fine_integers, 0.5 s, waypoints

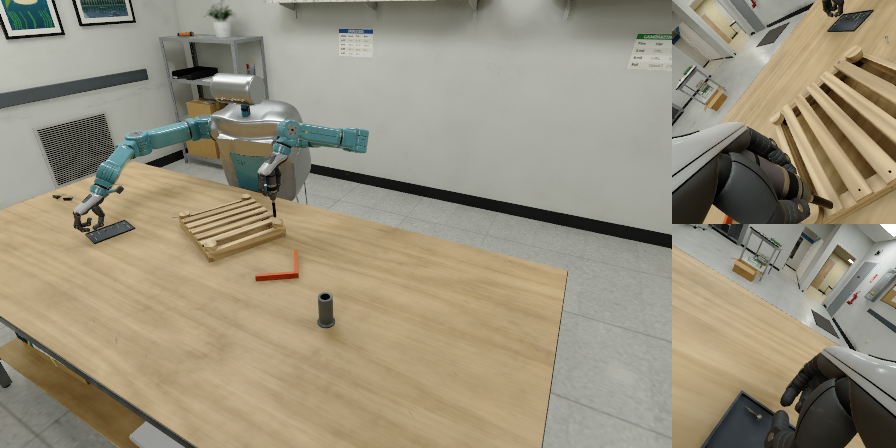R 787 -315 28, 16 10 -98, 90 -43 10, 1, tips 17 35 106, 18 59 108, 7 43 74. L 524 298 161, -6 6 -100, -90 42 8, 25, tips 18 -27 124, 24 -67 124, 6 -66 123. Base. Camera 1680 975 761, -82 -31 -49, -34 94 -2
78741,-31486,2839,26366,16803,2955,88,1747,3517,10614,1825,5888,10758,669,4324,7404,52437,29832,16121,16778,-26330,-1281,2494,1790,-2651,12375,2421,-6653,12434,560,-6638,12336,0,0,0

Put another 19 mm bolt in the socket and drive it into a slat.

78756,-31482,2837,26366,16804,2952,61,1759,3545,10612,1812,5877,10747,652,4353,7418,52451,29870,15808,16780,-26325,-1263,969,1901,-5854,11076,2199,-5216,11998,548,-5139,11549,1,-1,0
